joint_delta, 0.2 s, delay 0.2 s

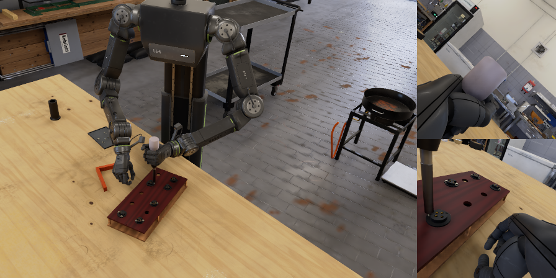R joints 14 16 -40 85 11 -45 49, 499 -34 783, -1 37 -93, 100 0 -1, 2, tips 15 29 90, 15 50 92, 6 37 63, -8 33 56, -18 32 50. L joints 23 32 -63 88 -115 -26 -121, 517 7 959, 26 -96 6, -96 -27 -11, 0, tips 29 -54 86, 17 -30 59, 5 -29 59, -7 -26 56, -18 -25 53. Torso joints 817. Base. Camera 1541 431 1787, -81 -14 -57, -22 97 8

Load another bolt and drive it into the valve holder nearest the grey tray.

R500500500500499500500500t499499499i500500500m499500500l500500500 L498496500497500501495500t499499499i502491488m500492490r498491488l499492485 B500500500
